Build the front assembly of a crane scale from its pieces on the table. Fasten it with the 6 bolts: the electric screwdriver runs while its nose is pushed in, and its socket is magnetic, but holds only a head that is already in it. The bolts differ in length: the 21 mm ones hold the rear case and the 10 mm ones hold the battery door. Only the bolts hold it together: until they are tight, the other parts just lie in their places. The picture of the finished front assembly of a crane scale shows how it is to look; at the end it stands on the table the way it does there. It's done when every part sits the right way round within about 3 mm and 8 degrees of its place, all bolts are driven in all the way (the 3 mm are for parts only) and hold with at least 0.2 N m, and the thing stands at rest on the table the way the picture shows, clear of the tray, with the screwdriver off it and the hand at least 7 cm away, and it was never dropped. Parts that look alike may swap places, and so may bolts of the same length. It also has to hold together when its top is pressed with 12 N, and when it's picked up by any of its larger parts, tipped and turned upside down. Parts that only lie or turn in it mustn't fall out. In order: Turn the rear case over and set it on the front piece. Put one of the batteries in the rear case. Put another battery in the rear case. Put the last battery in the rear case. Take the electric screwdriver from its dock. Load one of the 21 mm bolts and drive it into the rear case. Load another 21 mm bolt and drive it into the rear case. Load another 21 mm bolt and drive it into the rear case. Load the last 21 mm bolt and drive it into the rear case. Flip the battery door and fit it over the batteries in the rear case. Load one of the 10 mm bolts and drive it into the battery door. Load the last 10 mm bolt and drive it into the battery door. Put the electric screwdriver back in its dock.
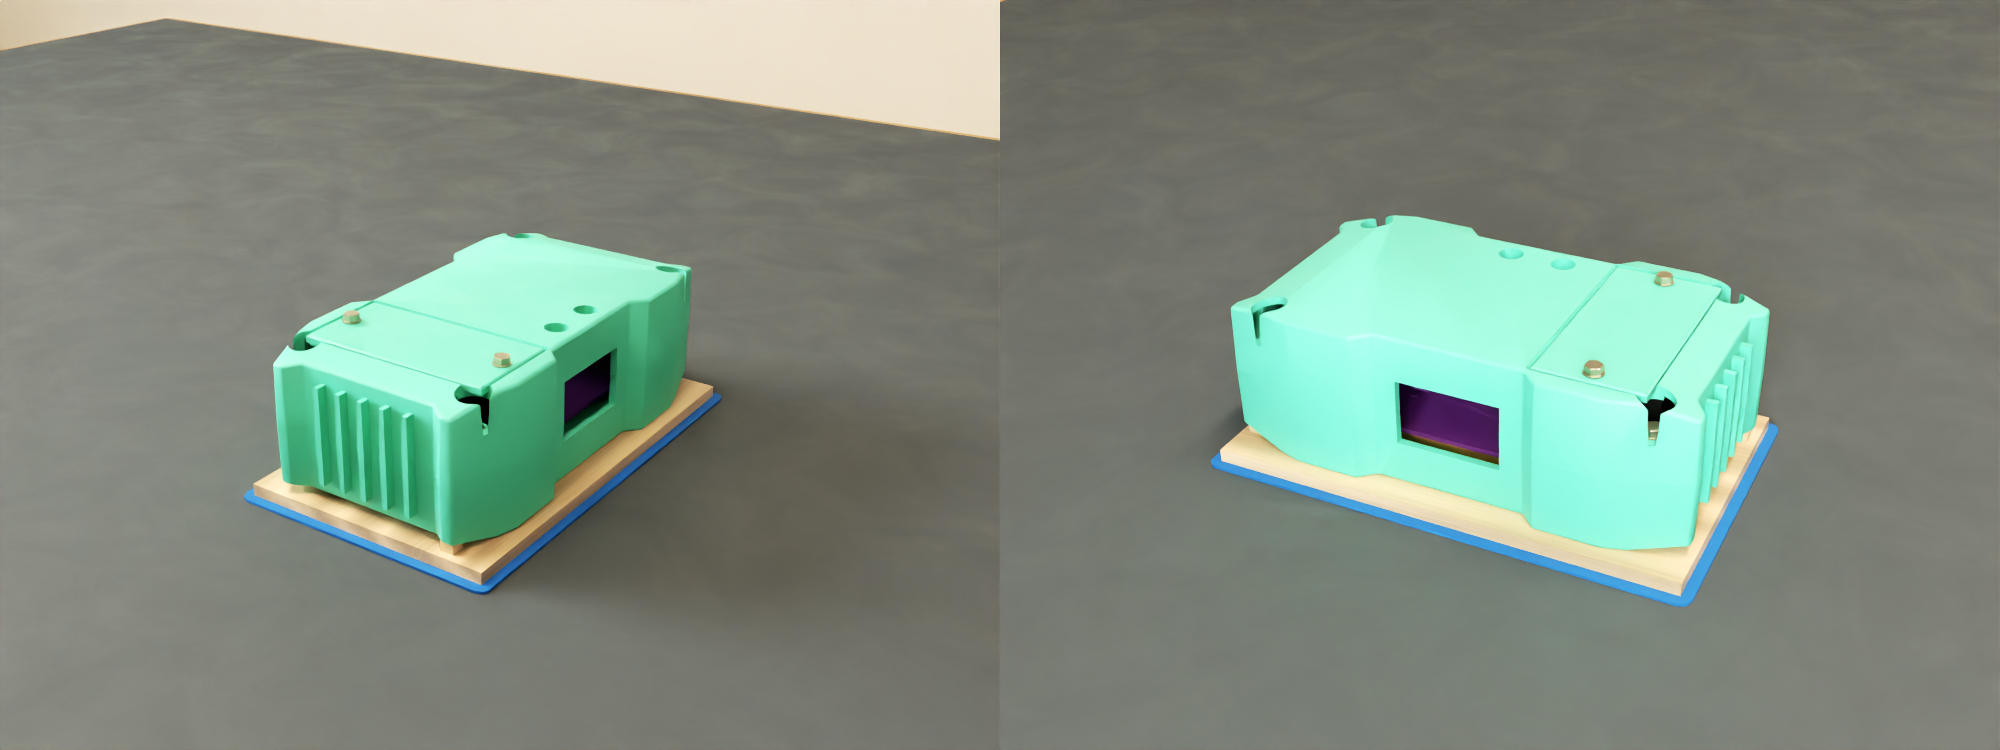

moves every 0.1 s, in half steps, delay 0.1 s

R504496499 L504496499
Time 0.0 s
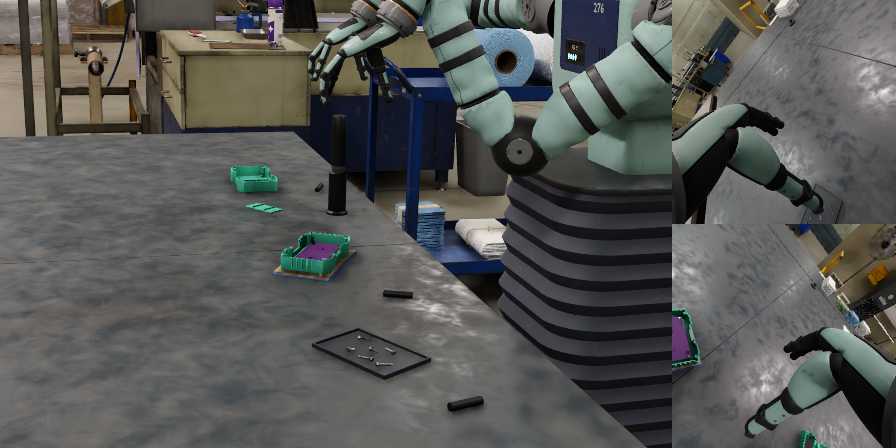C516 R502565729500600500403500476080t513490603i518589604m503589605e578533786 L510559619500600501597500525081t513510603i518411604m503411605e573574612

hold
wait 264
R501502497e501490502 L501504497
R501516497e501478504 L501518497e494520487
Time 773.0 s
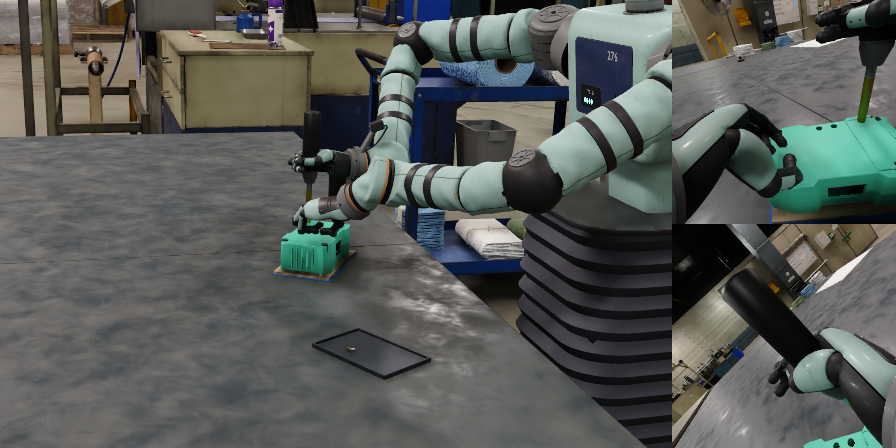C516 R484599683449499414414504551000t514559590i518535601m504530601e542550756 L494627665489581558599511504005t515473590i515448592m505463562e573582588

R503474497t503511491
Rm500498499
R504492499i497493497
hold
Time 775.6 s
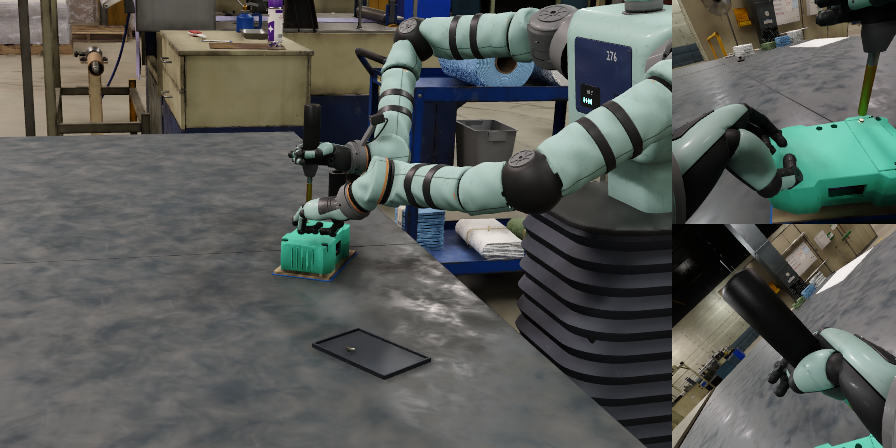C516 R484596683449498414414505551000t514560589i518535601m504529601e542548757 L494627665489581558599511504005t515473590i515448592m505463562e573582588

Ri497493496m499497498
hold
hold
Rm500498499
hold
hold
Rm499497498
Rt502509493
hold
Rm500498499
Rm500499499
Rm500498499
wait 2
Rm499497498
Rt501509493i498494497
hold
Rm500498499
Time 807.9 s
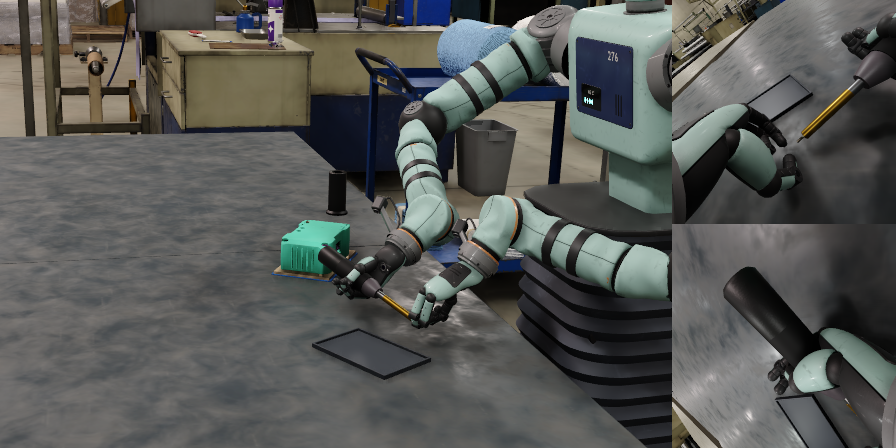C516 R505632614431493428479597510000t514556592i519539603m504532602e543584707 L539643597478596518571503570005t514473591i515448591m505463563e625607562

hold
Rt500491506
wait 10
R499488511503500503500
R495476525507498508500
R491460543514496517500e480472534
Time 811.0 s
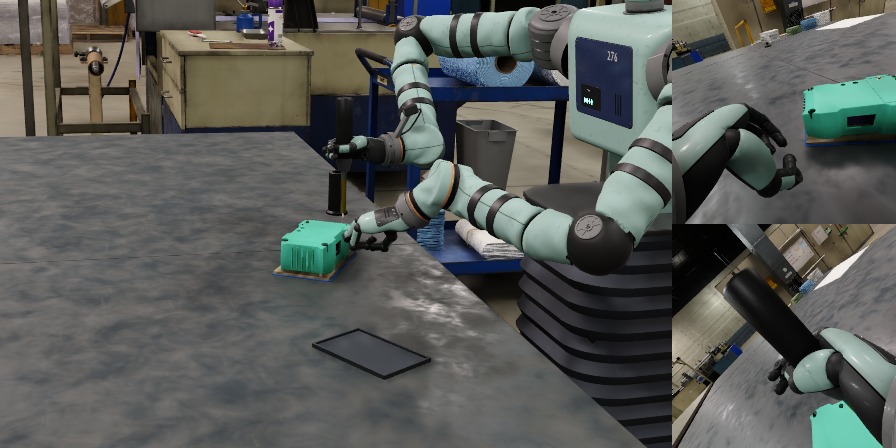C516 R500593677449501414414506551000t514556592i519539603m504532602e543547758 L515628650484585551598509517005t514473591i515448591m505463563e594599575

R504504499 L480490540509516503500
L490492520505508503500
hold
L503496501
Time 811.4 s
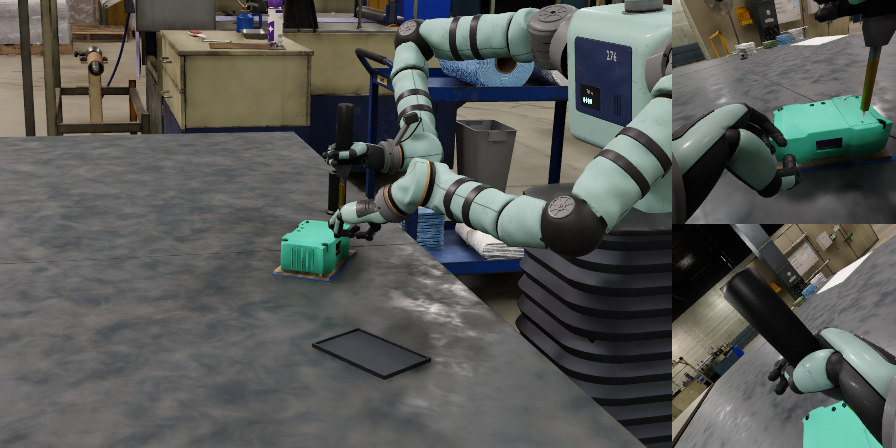C516 R500595678449501414414503551000t514556592i519539603m504532602e543549758 L510627660489581557599510505005t514473591i515448591m505463563e587595580

R502494499i500499500 L502496499
hold
hold
Ri499498499
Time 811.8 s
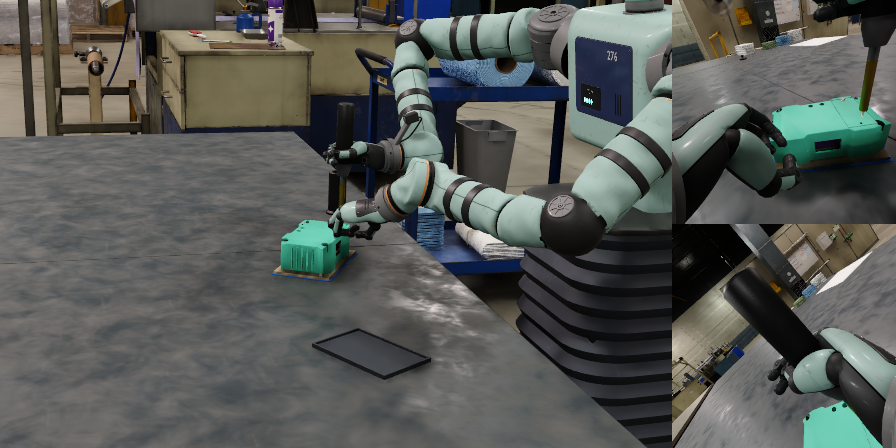C516 R500595678449501414414503551000t514556592i519539604m504532602e543549758 L510627661489581558599511505005t514473591i515448591m505463563e586595580

R504496499502500499500
hold
hold
hold
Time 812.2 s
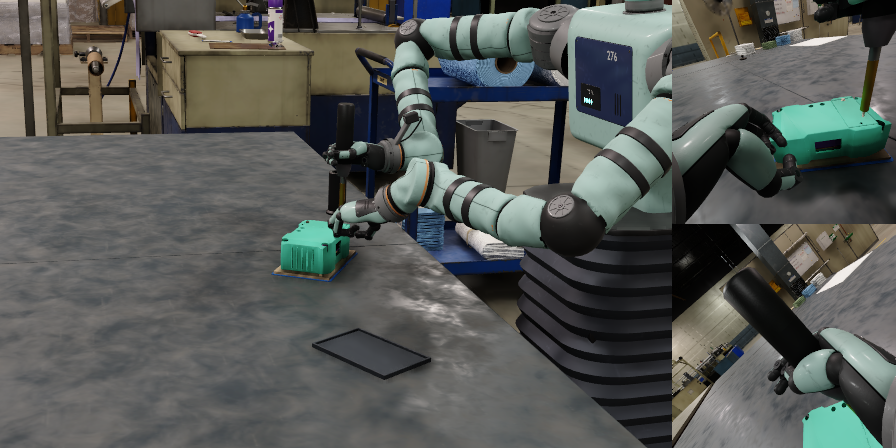C516 R500595678449501414414503551000t514556592i519539603m504532602e543549758 L510627661489581558599511505005t514473591i515448591m505463563e587595580

hold
hold
hold
hold
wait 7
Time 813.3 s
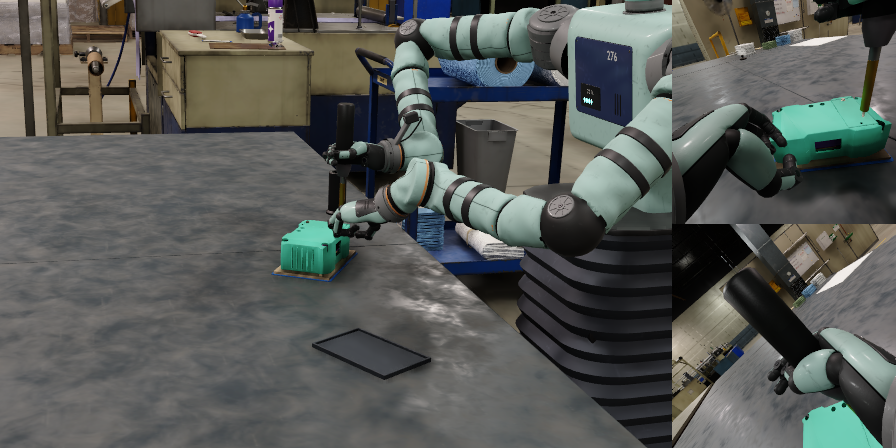C516 R500595678449501414414503551000t514556592i519539603m504532602e543549758 L510627661489581558599511505005t514473591i515448591m505463563e587595580

hold
hold
hold
hold
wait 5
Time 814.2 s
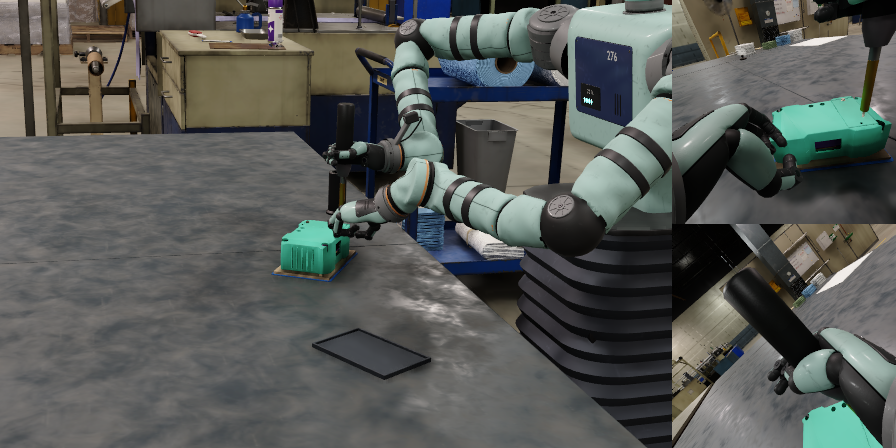C516 R500595678449501414414503551000t514556592i519539603m504532602e543549758 L510627661489581558599511505005t514473591i515448591m505463563e587595580

hold
hold
hold
hold
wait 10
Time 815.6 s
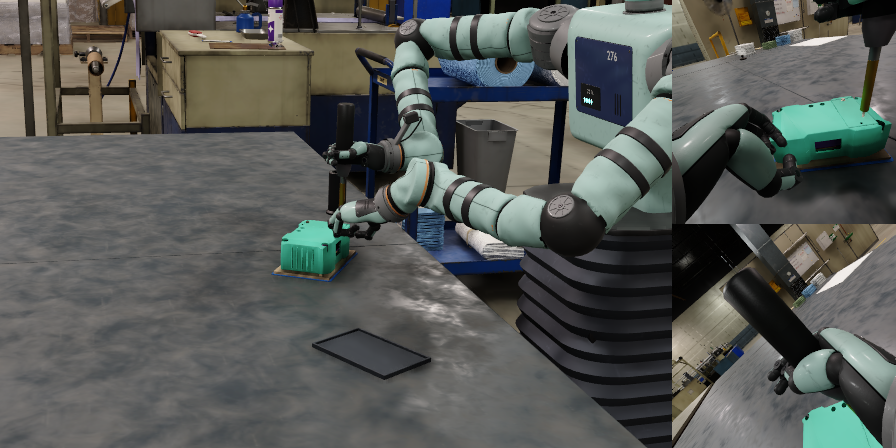C516 R500595678449501414414503551000t514556592i519539603m504532602e543549758 L510627661489581558599511505005t514473591i515448591m505463563e587595580

hold
hold
hold
hold
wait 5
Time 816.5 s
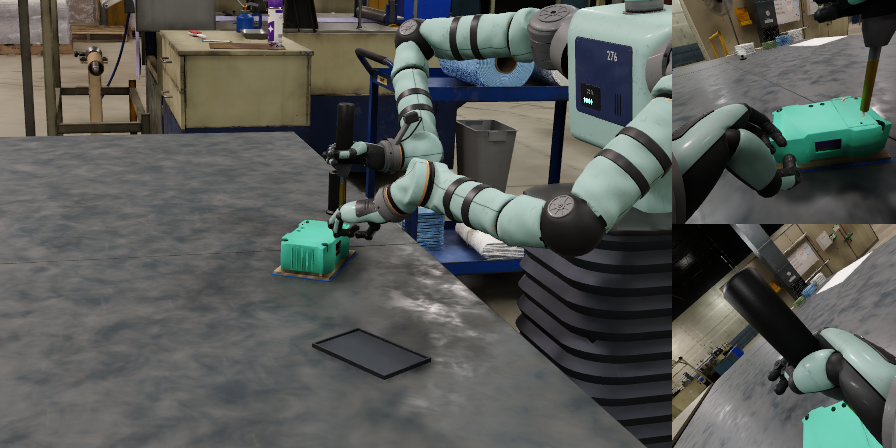C516 R500595678449501414414503551000t514556592i519539603m504532602e543549758 L510627661489581558599511505005t514473591i515448591m505463563e587595580

hold
hold
hold
hold
R503498497
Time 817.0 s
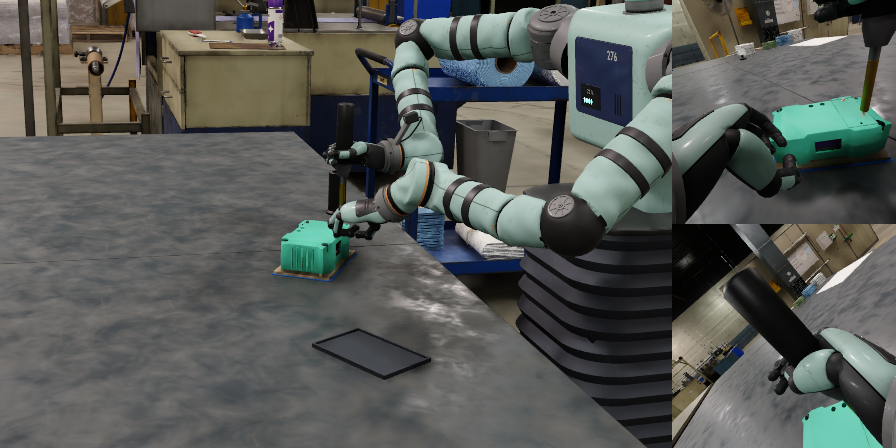C516 R500595678449501414414503551000t514556592i519539603m504532602e543549758 L510627661489581558599511505005t514473591i515448591m505463563e587595580

R504500494
R504502494
R505504496
R503502497
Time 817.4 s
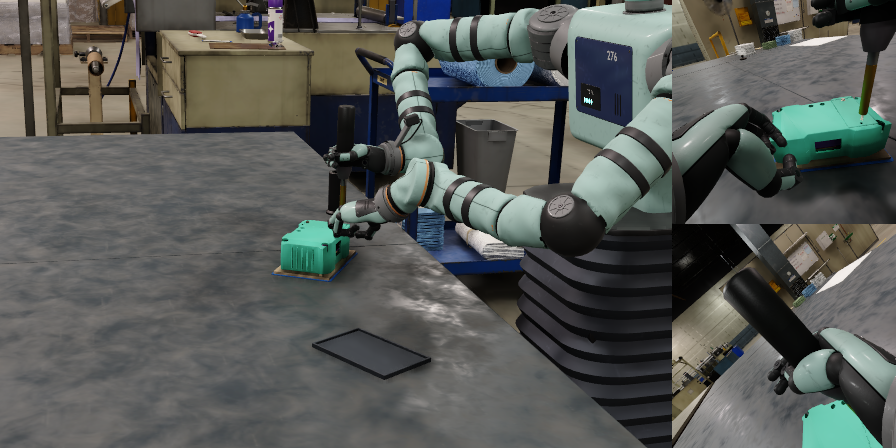C516 R500596678449501414414503551000t514556592i519539603m504532602e543550757 L510627661489581558599511505005t514473591i515448591m505463563e587595580

hold
hold
hold
hold
hold
hold
hold
hold
hold
hold
hold
hold
hold
hold
hold
hold
hold
hold
hold
hold
hold
hold
hold
Ri500499500
hold
hold
Ri499498499
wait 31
R504496499
hold
hold
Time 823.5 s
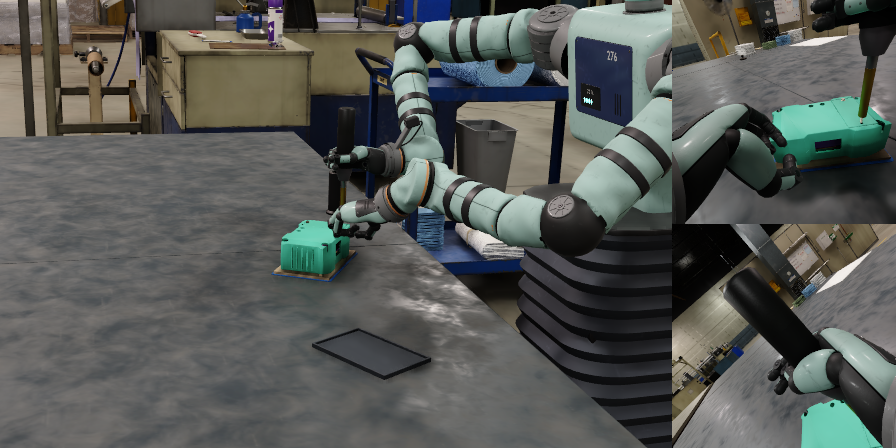C516 R500597677449501414414503551000t514556593i519539603m504532602e542551757 L510627661489581558599511505005t514473591i515448591m505463563e587595580

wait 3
R504498499
R504502499
hold
R504498499
hold
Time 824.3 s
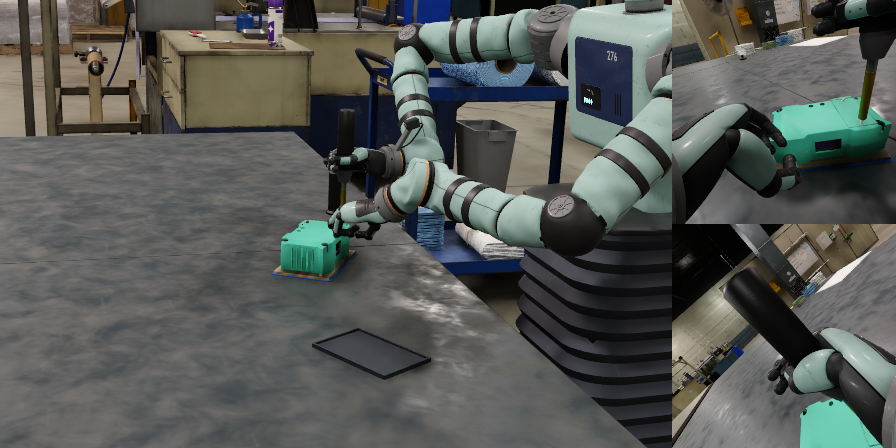C516 R500597677449501414414503551000t514556593i519539603m504532602e542551757 L510627661489581558599511505005t514473591i515448591m505463563e587595580

hold
hold
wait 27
R502496499t501500501i498494497m500499500
R502500499t503509493i497488493m499494495
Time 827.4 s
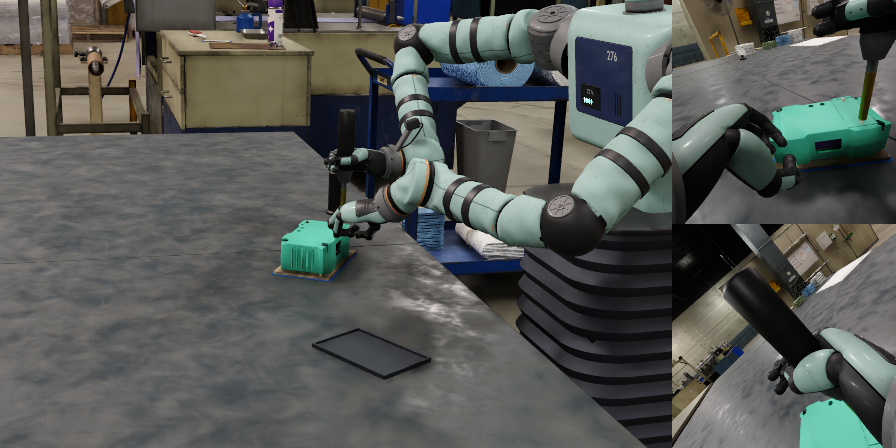C516 R501598677449501414414503551000t514556592i519539603m504532602e542551757 L510627661489581558599511505005t514473591i515448591m505463563e587595580

R502502499t504513490i496486492m498492494
R504500499i497488493
R504500499i498491495m499497499
R504502499m500499500
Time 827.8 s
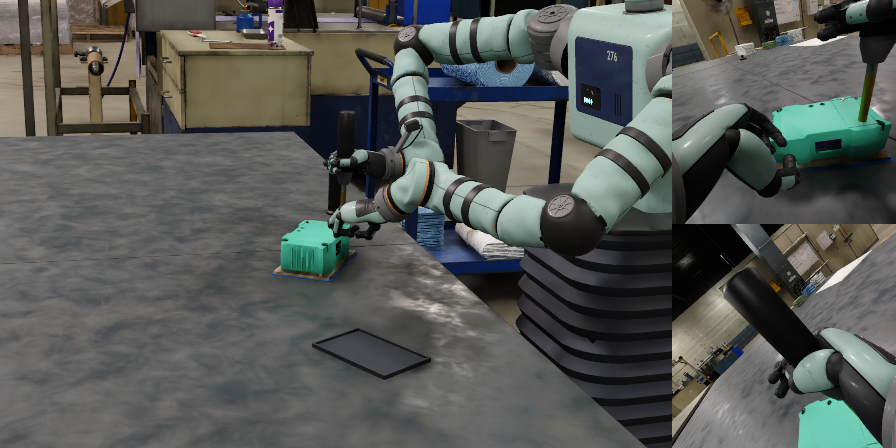C516 R501598678449501414414503551000t514557591i518535601m503528599e542552756 L510627661489581558599511505005t514473591i515448591m505463563e587595580

Rt504512490
R502502499m499497498
Rm499496497
Rt504511491
R502500499m499497498
hold
Rm500498499
R502502499
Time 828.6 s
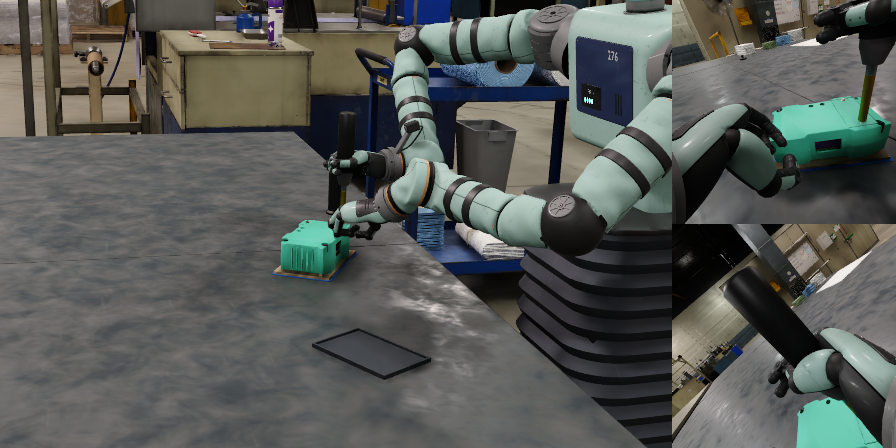C516 R501599677449502414414503551000t514558591i518535601m504529600e542552756 L510627661489581558599511505005t514473591i515448591m505463563e586595580

hold
hold
Rm499497498
hold
